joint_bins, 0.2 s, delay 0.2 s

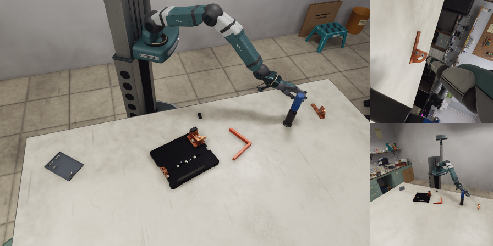R joints 10 64 71 -24 -74, 852 -174 118, 57 -69 -44, 77 64 0, 0, tips 64 96 80, 23 80 105, 5 84 111. Torso joints 606. Base. Camera 589 -1201 1047, -18 62 -76, 96 29 0

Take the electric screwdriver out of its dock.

132 131 123 130 128 0 128 128 128 128 128 128 128 128 128 128 128 128 128
